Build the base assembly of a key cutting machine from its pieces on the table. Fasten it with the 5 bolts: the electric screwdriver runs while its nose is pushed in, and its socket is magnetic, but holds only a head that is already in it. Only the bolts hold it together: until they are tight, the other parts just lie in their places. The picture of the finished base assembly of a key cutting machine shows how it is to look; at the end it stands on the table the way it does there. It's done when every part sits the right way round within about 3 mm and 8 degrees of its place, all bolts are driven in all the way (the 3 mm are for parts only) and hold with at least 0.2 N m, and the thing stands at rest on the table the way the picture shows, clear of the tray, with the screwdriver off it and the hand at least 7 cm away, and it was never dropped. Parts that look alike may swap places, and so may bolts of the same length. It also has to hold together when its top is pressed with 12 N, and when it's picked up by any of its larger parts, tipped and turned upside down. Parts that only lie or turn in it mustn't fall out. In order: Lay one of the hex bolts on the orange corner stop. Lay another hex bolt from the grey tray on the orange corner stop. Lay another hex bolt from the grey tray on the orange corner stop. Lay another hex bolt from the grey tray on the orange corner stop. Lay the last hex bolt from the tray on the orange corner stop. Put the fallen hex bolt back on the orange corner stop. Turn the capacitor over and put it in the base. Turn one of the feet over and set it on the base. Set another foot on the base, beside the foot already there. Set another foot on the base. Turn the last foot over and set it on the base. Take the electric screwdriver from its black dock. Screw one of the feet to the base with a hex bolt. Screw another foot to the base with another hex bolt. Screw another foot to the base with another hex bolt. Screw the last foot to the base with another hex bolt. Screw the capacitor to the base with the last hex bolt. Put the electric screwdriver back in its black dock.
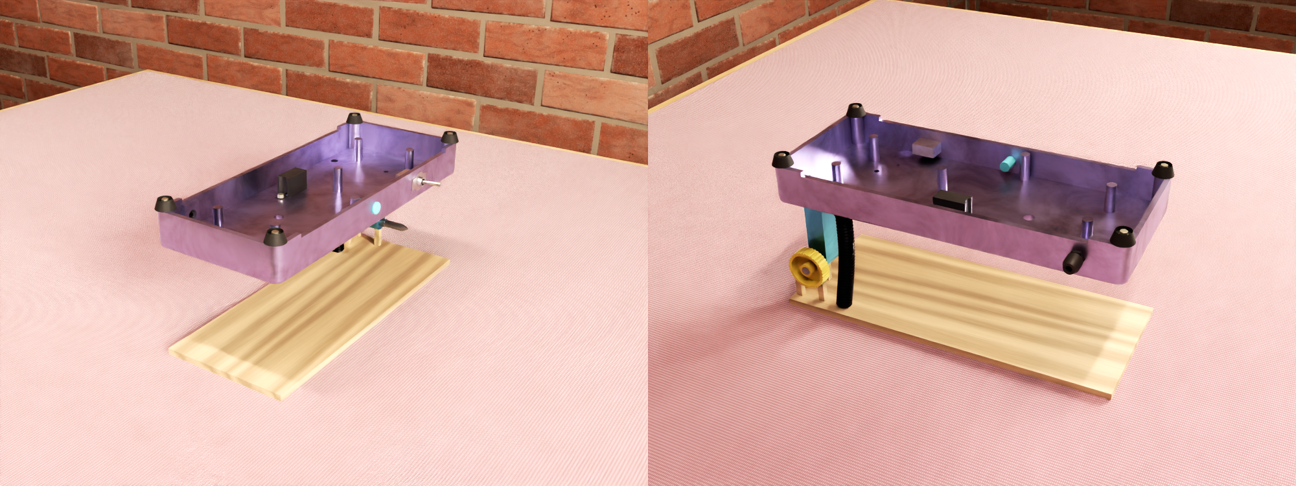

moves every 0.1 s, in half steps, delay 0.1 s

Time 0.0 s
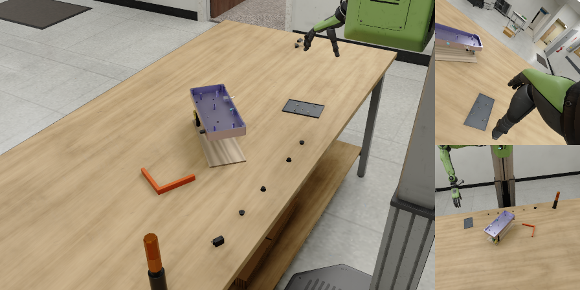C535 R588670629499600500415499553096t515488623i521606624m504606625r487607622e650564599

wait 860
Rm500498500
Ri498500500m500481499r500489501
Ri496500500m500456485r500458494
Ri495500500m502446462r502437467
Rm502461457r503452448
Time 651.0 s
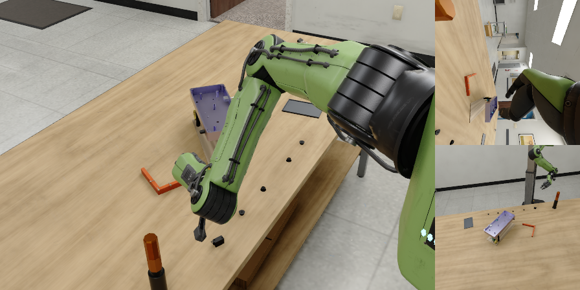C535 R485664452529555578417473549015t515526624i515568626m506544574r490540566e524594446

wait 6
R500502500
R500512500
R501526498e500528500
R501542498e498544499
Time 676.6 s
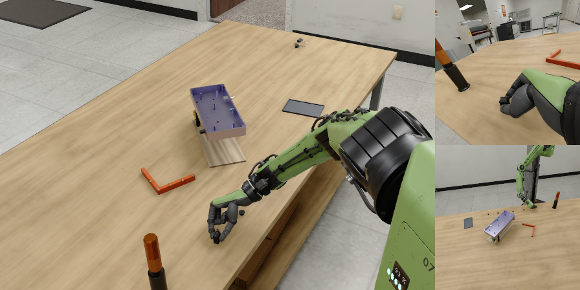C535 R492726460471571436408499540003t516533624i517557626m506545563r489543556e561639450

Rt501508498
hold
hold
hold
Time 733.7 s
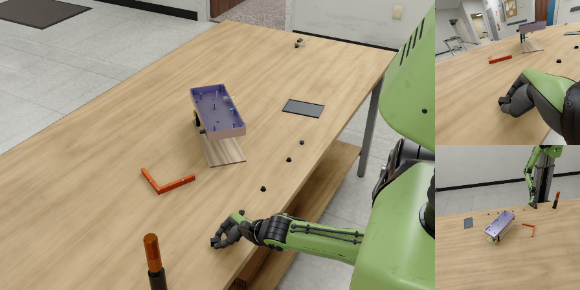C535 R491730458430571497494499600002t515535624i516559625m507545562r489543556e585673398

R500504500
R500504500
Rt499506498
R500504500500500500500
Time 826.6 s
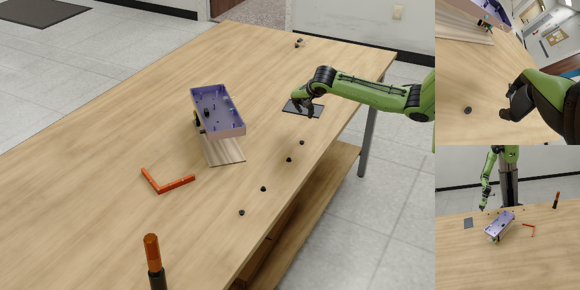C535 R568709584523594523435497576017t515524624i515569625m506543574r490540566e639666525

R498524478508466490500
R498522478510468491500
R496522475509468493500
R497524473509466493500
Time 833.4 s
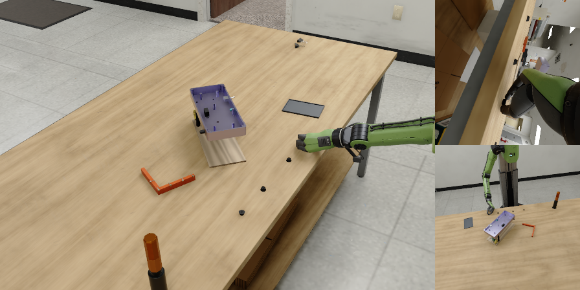C535 R567731573466545583408501462006t515533624i515563625m506543574r490540566e659672509

Rm500500498r500500498
Rt500505499i501494499m500500497r500500497
Ri501495499m500500497r500500497
Rm500500497r500500497
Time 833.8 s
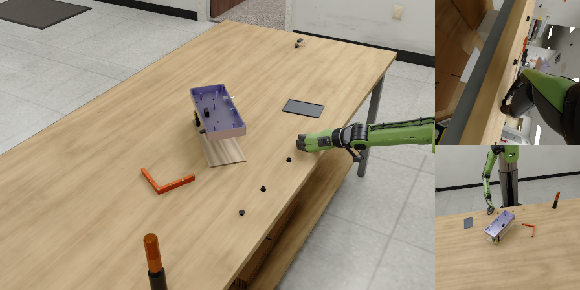C535 R567731573466545583408501462005t515533624i515562625m506543572r490540564e659672509

Rr500501498
Rm500500498
hold
hold
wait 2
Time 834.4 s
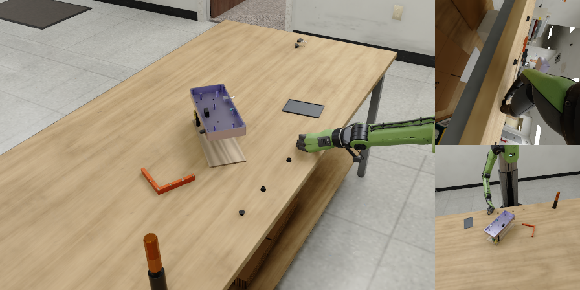C535 R567731573466545583408501462005t515533625i516562625m506543569r490541561e659672509

Ri500496499
hold
hold
hold
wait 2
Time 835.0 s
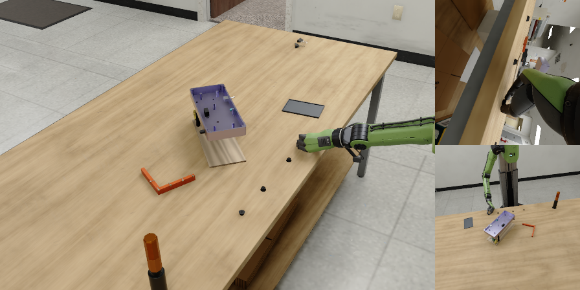C535 R567731573466545583408501462005t515533625i515562625m506543568r490541561e659672509

R498494499496502499500
R497486501491506497500
R494486504486512497500
R492492505480518497500
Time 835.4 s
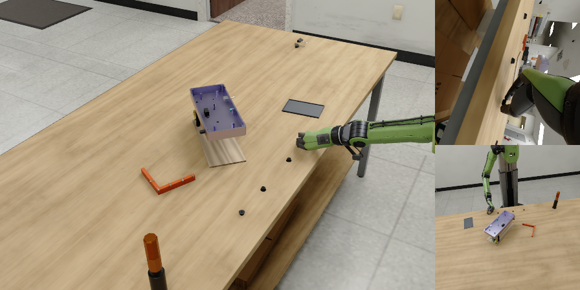C535 R567729574470549582406500465005t515533625i515562625m506543568r490541561e659671509

R492494505478522496500
R494494504476524495500
R497494503476526495500
R497494501477526498500
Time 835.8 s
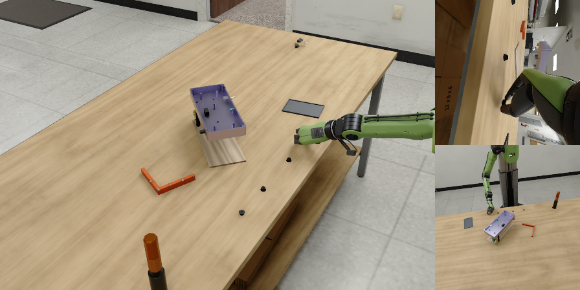C535 R566728574485563576402499481005t515533625i515562625m506543568r490541561e657671511

R497494501477526498500
R497494501477528498500
R497494501478528501500
R500496500480528503500
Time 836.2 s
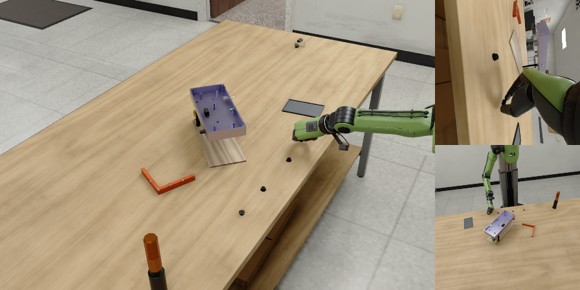C535 R566728574500576565400498502005t515533625i515562625m506543568r490541561e653672512

R499496502480528503500t501506498
R499496502482528504500
R499496502481530506500
R499498502481530506500t500505499
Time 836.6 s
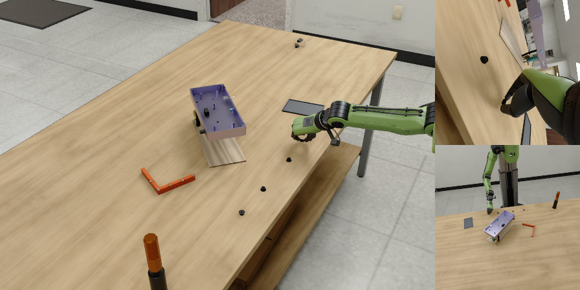C535 R567728573511585552403497524004t516534624i515563625m506543568r490541561e650672513

R499498504483530506500
R499496504485530507500
R501498503485530507500
R501498503486530510500
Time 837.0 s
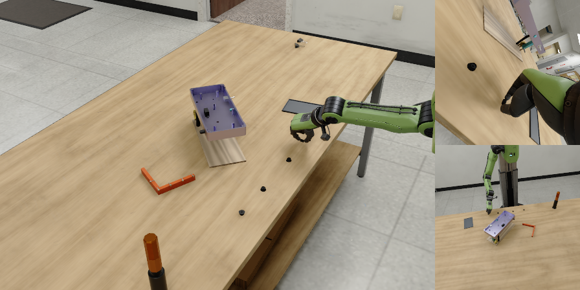C535 R567727573516592536411497546004t515534625i515563625m506543568r490541561e646672514

R499498502486530510500
R499496502486530510500
R500496500487530512500
R502498501489530513500
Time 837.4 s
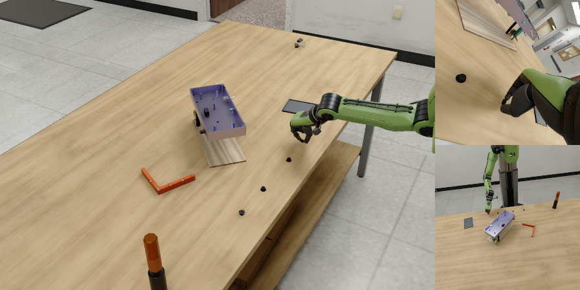C535 R566727573515596522425497566004t515534625i515563625m506543568r490541561e643672515

R501498503489530513500
R503498503489530513500
R502498501490530515500
R502498501490530515500
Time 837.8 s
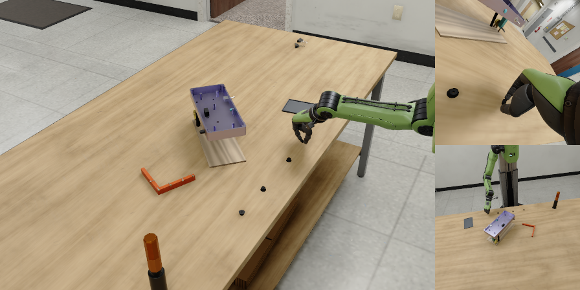C535 R566727572509599510442497581004t515534625i515563625m506543568r490541561e642671516

R504498501492528516500
R503500503492528516500
R503502503493528519500
R502500505492528521500
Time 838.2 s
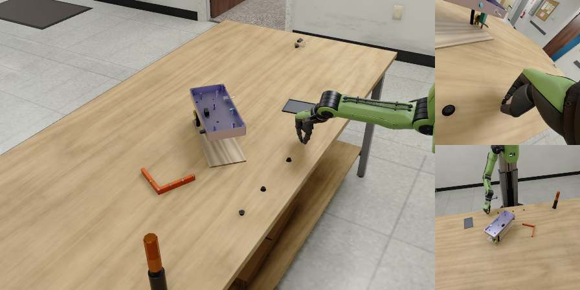C535 R566727572497600503462496592004t515534625i515563625m506543568r490541561e643671516

R505500504494526521500
R505500504495524524500
R505502504495522526500
R505502504496520528500
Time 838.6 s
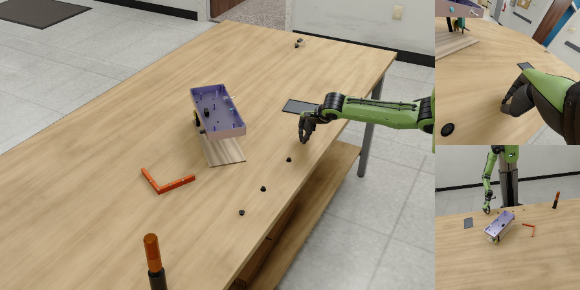C535 R566727573480598500482496598004t515534625i515563625m506543568r490541561e646671517

R504502501497516531500
R504502500496512533500
R504502501496508535500
R503504503496504535500
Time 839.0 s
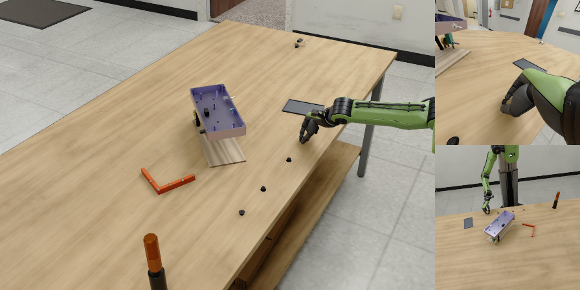C535 R566727574457591501494496600004t515534625i515563625m506543568r490541561e652670516

R501506503496500535500
R501504503496496533500
R504502501497494531500
R504502500498494527500
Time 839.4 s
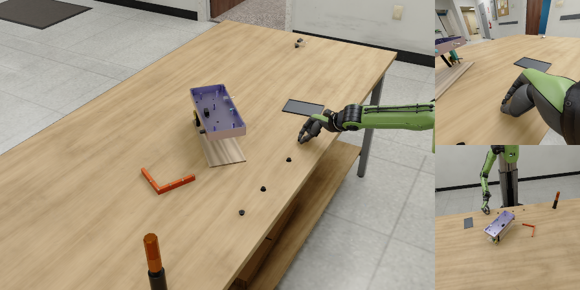C535 R565728574436577498494497600004t515534625i515563625m506543568r490541561e658668516

R504502500497494525500
R506504500499494521500
R507502498498494516500
R505500498498496512500
